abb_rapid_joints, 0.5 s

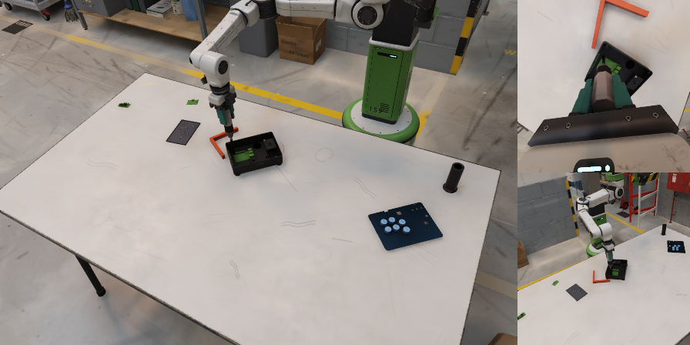R joints 82 92 -105 76 -82 76 87, 738 -369 964, 0 3 -100, -100 9 0, 33. Torso joints 456. Base. Camera 1645 388 1897, -56 -40 -73, -50 86 -9
MoveAbsJ [82.4,92.5,-105.2,76.2,-81.9,75.9,87.4], vmax, fine, tool0;
g_MoveTo 32.9;
Set_torso [455.8];
Set_base [0.0,0.0,0.0];

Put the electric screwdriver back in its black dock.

MoveAbsJ [83.6,91.2,-104.4,74.1,-80.1,76.2,83.7], vmax, fine, tool0;
g_MoveTo 0.0;
